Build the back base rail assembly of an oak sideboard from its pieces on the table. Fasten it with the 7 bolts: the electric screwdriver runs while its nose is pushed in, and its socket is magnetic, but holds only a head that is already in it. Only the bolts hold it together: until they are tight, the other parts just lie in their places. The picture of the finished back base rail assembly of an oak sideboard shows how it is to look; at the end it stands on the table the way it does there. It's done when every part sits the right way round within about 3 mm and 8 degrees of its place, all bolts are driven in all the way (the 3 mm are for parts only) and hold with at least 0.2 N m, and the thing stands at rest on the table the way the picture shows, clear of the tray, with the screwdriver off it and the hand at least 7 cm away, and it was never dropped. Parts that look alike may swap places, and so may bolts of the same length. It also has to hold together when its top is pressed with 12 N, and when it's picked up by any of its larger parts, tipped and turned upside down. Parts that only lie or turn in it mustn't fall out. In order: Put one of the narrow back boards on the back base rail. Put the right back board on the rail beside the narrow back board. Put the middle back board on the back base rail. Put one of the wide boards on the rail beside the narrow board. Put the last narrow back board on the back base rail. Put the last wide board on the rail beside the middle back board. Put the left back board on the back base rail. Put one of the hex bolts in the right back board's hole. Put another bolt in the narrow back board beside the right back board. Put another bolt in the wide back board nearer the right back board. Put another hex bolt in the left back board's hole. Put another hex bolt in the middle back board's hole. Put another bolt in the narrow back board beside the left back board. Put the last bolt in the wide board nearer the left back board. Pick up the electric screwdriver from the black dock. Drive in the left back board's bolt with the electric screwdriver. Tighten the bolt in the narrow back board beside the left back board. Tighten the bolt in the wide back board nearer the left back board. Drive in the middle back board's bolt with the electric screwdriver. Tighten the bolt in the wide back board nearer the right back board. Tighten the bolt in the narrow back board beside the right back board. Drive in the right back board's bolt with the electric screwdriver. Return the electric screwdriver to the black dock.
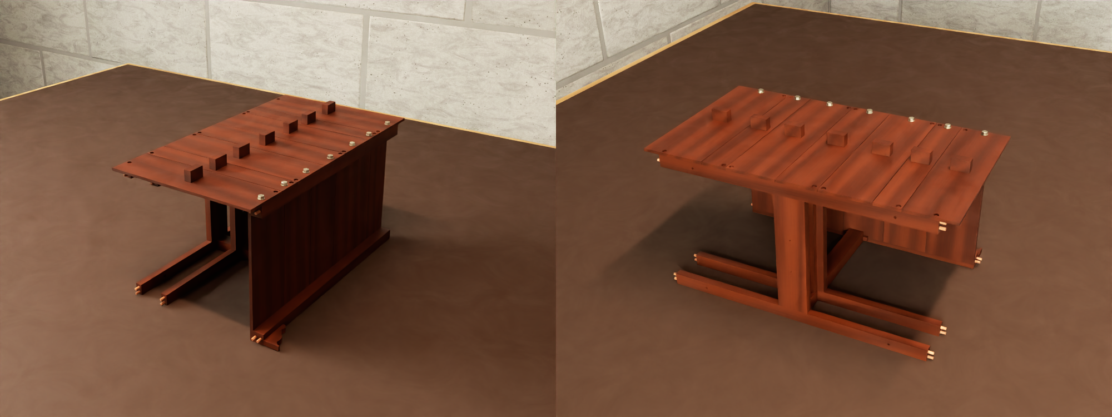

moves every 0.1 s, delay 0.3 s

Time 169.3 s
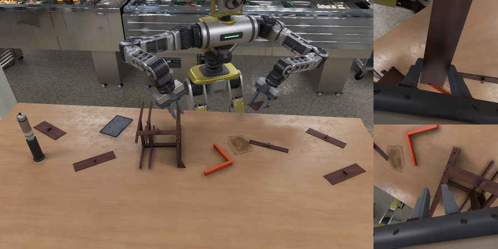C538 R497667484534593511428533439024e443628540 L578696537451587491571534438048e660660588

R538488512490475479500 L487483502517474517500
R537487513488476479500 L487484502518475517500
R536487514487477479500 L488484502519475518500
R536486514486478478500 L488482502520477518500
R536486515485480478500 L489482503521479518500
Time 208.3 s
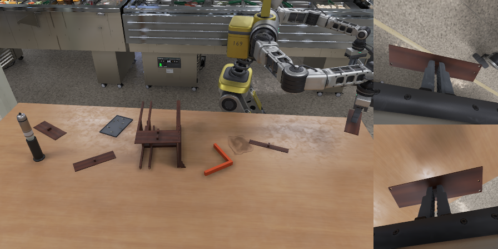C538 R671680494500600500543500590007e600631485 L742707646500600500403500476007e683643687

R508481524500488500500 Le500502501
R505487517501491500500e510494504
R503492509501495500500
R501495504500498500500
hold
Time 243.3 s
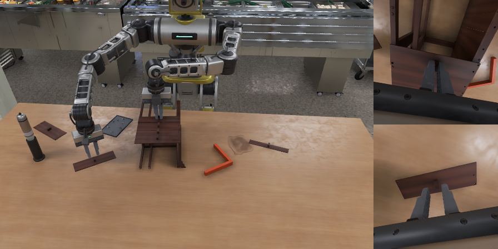C538 R402714477500600500411500454024e398645547 L472681496501600498600499501007e539632520

L500501500
hold
hold
hold
hold
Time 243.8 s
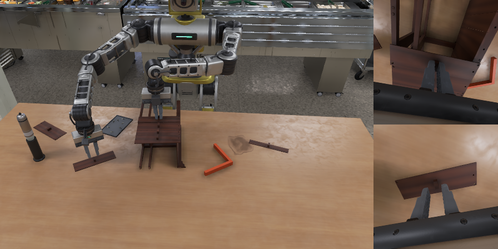C538 R402714476500600501411500454024e398645547 L472681496501600498600499501007e539632520

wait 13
L500499500
L500496500
L500493500501500500500
L500492500501499499500
L501496500501499498500
L502501500502499497500
L502503500
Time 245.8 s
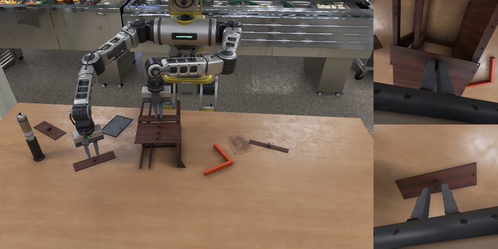C538 R402714476500600501411500454024e398645547 L472679496502600499600498501007e539631520

hold
hold
hold
hold
hold
hold
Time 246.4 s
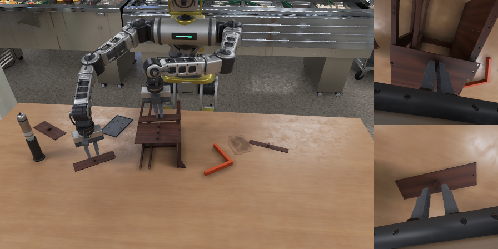C538 R402714476500600501411500454024e398645547 L472679496504600501600496502007e538631520

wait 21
L499502501
L499504501
L499505501500500501500
L500505501
L500505500
L500505500
L500504500
hold
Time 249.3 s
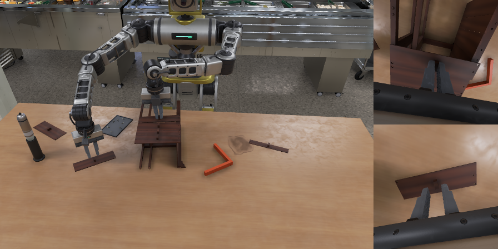C538 R402714476500600501411500454024e398645547 L472681496503600501600497502007e538632520

L501504500500500499500
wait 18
L501502500499500500500
L502501500498501500500
L502501500498501500500
L502501500498501500500
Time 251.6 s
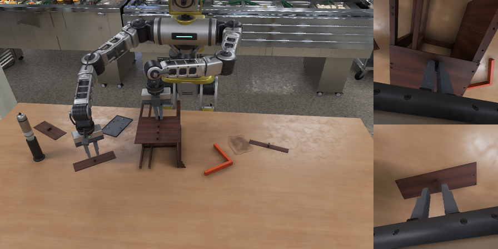C538 R402714476500600501411500454024e398645547 L472682496503600500600497502007e539632520

L502502500
L502504500
hold
hold
hold
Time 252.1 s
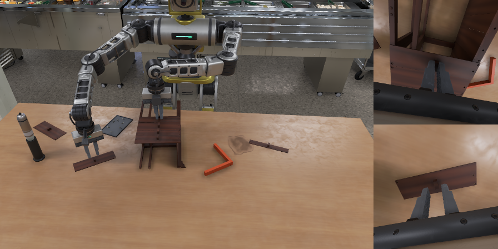C538 R402714476500600501411500454024e398645547 L472681496502600497600498501007e540632520

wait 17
L502502500
L502500499
L502496500
L502492500
L501492500498500500500
L501496500497500501500
L500499500497500501500
L500500499
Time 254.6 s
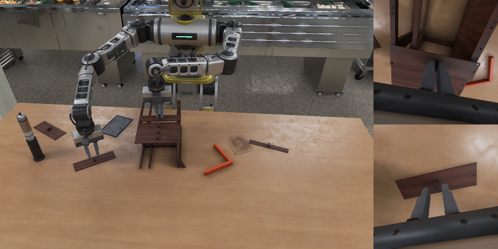C538 R402714476500600501411500454024e398645547 L473679496502600496600498501007e540631520

hold
hold
hold
hold
hold
hold
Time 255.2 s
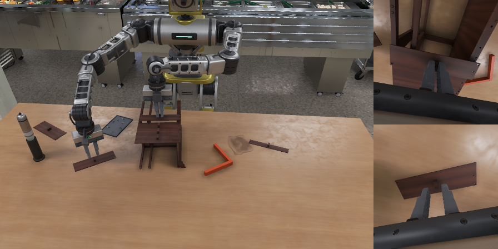C538 R402714476500600501411500454024e398645547 L473679496502600494600499501007e541631519

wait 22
L500501500
L500503500499499499500
L500504500499498498500
L499505500499499497500
L499505500499499497500
L500505500
L500506500499499499500
L500508500
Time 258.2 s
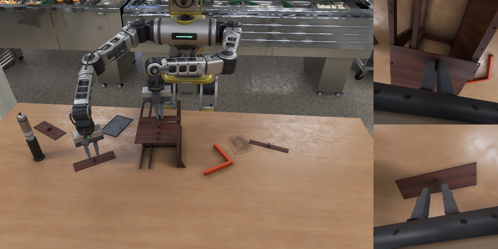C538 R402714476500600501411500454024e398645547 L473681496505600492600495503007e539631520

L500500500500500500500
hold
hold
hold
hold
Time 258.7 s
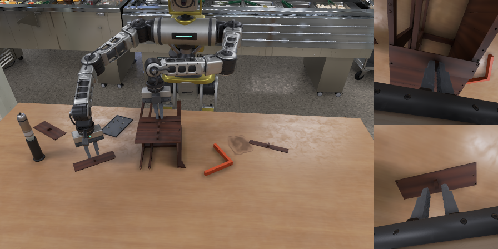C538 R402714476500600501411500454024e398645547 L473681496505600492600495504007e539632520

hold
hold
L500500500500500499500
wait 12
L500499500
L501496500
L500493500501500500500
L499493500502501501500
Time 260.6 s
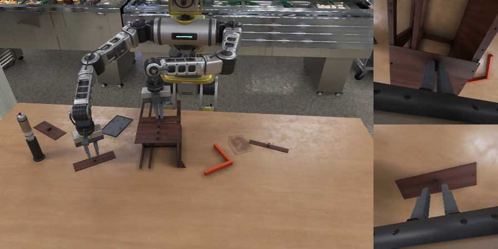C538 R402714476500600501411500454024e398645547 L473681496506599491600495504007e539631520

L498496500504502501500
L498501500505501502500
L498503500504501502500
hold
hold
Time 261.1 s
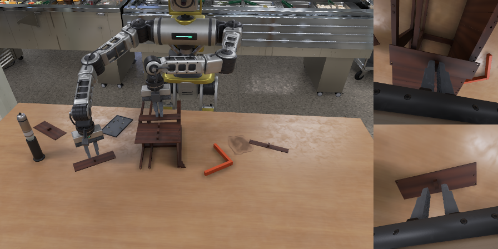C538 R402714476500600501411500454024e398645547 L472678496505600496600495502007e538631520

hold
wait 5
L500500500501500500500
hold
hold
hold
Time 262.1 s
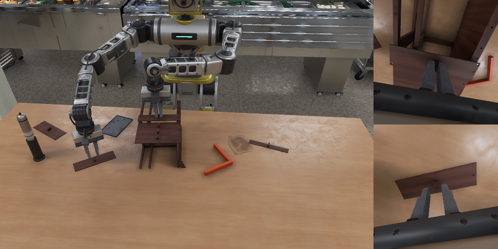C538 R402714476500600501411500454024e398645547 L472679496503600499600497501007e538631520

hold
hold
hold
hold
hold
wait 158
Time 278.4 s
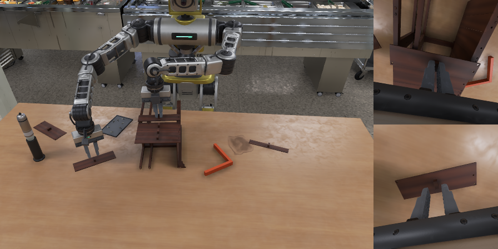C538 R402714476500600501411500454024e398645547 L472679496503600499600497501007e538631520

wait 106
L500501501
L501502501499500501500
L502503501
L501504500500500501500
L500505500500500501500
L501505500
L501503500
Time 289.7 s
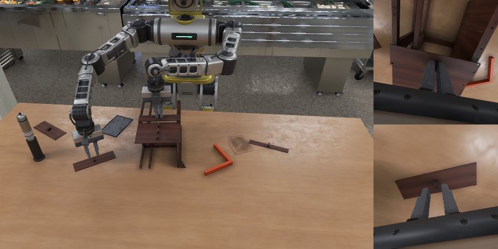C538 R402714476500600501411500454024e398645547 L472680496502600498600498501007e540632520

hold
hold
hold
hold
hold
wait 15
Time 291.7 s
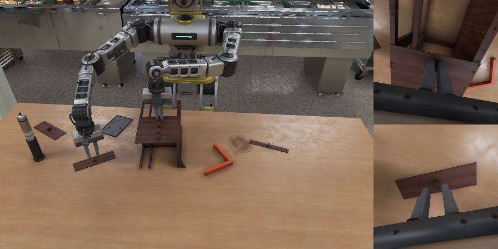C538 R402714476500600501411500454024e398645547 L472682496501600498600499501007e540633520

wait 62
L501501501500500500514
hold
L500501500
hold
L499499500
L499492500
L500484500
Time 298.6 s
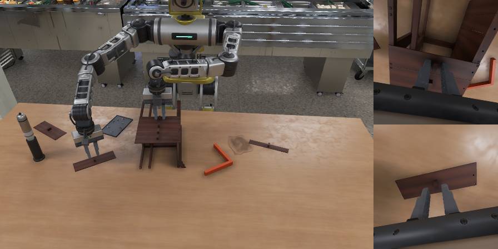C538 R402714476500600501411500454024e398645547 L473682497501600498600499501021e540633520

L505482500500501500500
L512485500
L523490499500502500500
L534493499500503500505
L543497499500504500500e543499497
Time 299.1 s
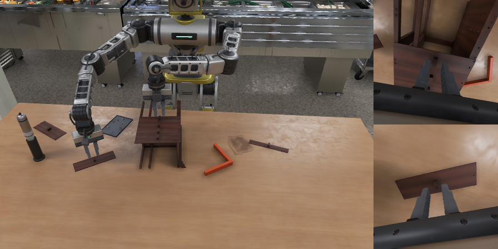C538 R402714476500600501411500454024e398645547 L474676497501600498600499500021e542630519

L549499500501505500500
L552499500501505499497
L552499500501505499500
L550500499501505500500
L549501498501504500500
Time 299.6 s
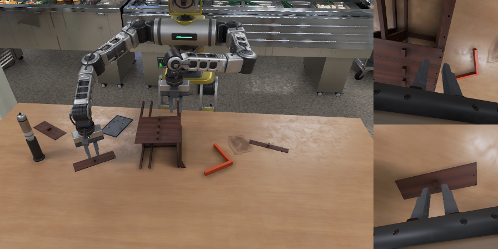C538 R402714476500600501411500454024e398645547 L495673496501600498600499493026e566631519

L550503498500504500500e543500516
L550505498500505499500
L549510499501505499504
L546516499501505500500
L545521499500505500497
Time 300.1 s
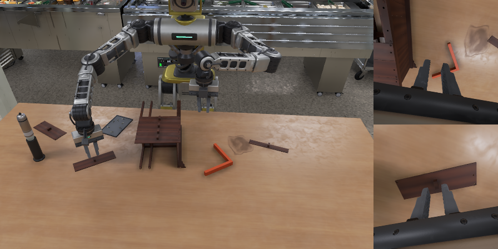C538 R402714476500600501411500454024e399645547 L523674496500600498599499485023e590632527

L544524500500505500500
L544526501500504500500
L543526501500504500500
L544527500500505499500
L544527499501505499500
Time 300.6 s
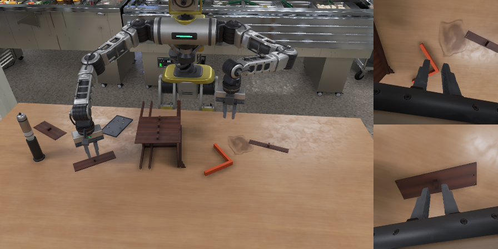C538 R402714476500600501411500454024e399645547 L548684496500600499597500475024e608637541

L544527498501504500500
L542526498500504500500
L541525499500505500500
L539524499500505500500e510498515
L533522499500503500500
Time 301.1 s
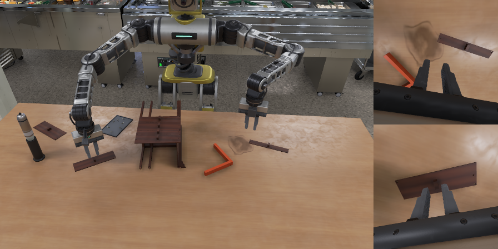C538 R402714476500600501411500454024e399645547 L573699496500600500594500467024e618639553

L524519499500502500500
L514515500
L506511500
L502507500
L500504501
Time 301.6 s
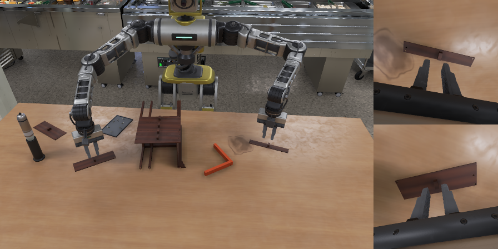C538 R402714476500600501411500454024e398646547 L590711496500600500592500461024e621639559

L500502500
hold
hold
hold
hold
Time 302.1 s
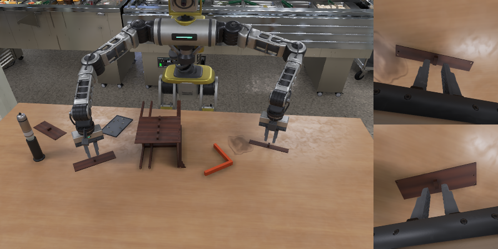C538 R402714476500600501411500454024e398646547 L591714496500600500592500461024e621640559

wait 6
L500501500
L499504500
L499508501
L500512501499500500500
L501514501
L500512501
L500508500
